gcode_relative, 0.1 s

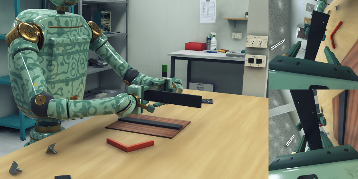R 528 -11 169, -1 100 -1, 0 -1 -100, 47. L 560 24 168, 0 -100 1, -1 -1 -100, 80. Base. Camera 1169 -1409 502, -44 88 -20, 89 45 2

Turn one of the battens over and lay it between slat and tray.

T1 G91 G1 X0.0 Y0.0 Z0.0 A0.0 B0.0 C0.0 S38.4
T2 G91 G1 X-0.3 Y-3.7 Z0.1
